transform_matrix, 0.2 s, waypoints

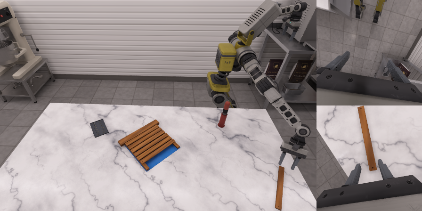R 134 -821 56, -21 -42 -88, -90 44 0, 50. L 394 83 418, 0 0 -100, 0 100 0, 110. Base. Camera -526 -1428 987, -5 76 -65, 100 5 -1
right matrix: -0.388 -0.898 -0.206 0.134 -0.794 0.439 -0.420 -0.821 0.468 0.001 -0.884 0.056; gripper: 0.050
left matrix: -1.000 0.004 -0.003 0.394 0.004 1.000 0.001 0.083 0.003 0.001 -1.000 0.418; gripper: 0.110
base: 0.000 0.000 0.000

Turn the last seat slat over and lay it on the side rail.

right matrix: -0.388 -0.898 -0.206 0.131 -0.794 0.439 -0.420 -0.823 0.468 0.000 -0.884 0.047; gripper: 0.046
